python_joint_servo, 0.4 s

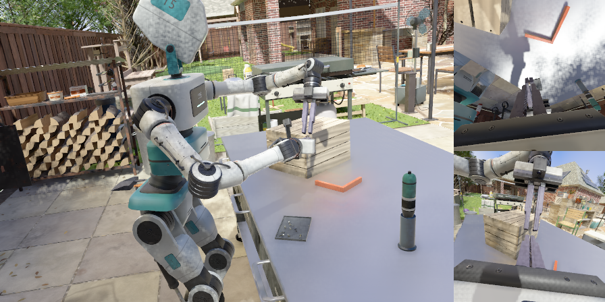R joints 51 38 -64 96 -56 28 -65, 527 47 971, 26 95 -16, 97 -26 0, 2. L joints 85 28 -70 71 -71 90 120, 530 62 1007, -14 -51 -85, 97 -26 0, 12. Torso joints 339. Base. Camera 546 -1351 1380, -22 93 -29, 97 20 -11
right.servo_j([0.894, 0.660, -1.117, 1.669, -0.977, 0.481, -1.135])
right.gripper.move(0.002)
left.servo_j([1.492, 0.483, -1.215, 1.233, -1.248, 1.576, 2.098])
left.gripper.move(0.012)
torso.move(0.339)
base.move(0.000, 0.000, 0.000)

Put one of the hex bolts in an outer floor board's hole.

right.gripper.move(0.000)
left.servo_j([1.474, 0.471, -1.224, 1.241, -1.260, 1.550, 2.105])
